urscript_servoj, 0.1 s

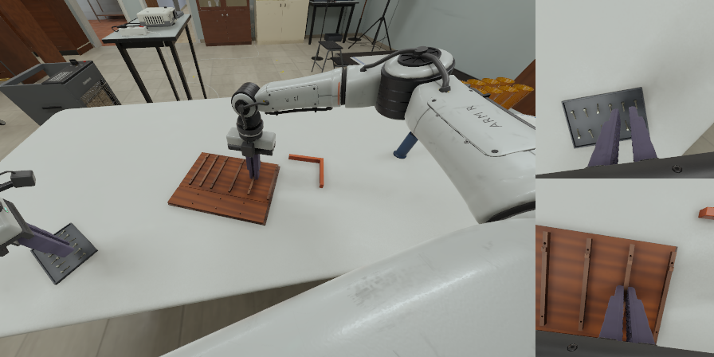R joints 94 22 -109 76 -82 75 85, 534 -121 35, 0 0 -100, -54 -84 0, 6. L joints 73 68 -77 96 83 -88 154, 456 397 46, 0 0 -100, -81 -59 0, 15. Torso joints 288. Base. Head -20 50. Camera 142 -26 493, 60 -22 -77, -34 -94 0
servoj([1.6489, 0.3825, -1.8940, 1.3344, -1.4236, 1.3092, 1.4920]) # right
rq_move(244) # right
servoj([1.2767, 1.1830, -1.3446, 1.6812, 1.4569, -1.5312, 2.6890]) # left
rq_move(225) # left
set_torso([0.288])
set_base([0.000, 0.000, 0.0000])
set_head([-0.3480, 0.8742])

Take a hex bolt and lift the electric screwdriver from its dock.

servoj([1.6472, 0.3812, -1.8944, 1.3302, -1.4239, 1.3087, 1.4892]) # right
rq_move(254) # right
servoj([1.2413, 1.1910, -1.3533, 1.6748, 1.4406, -1.4893, 2.7070]) # left
rq_move(232) # left
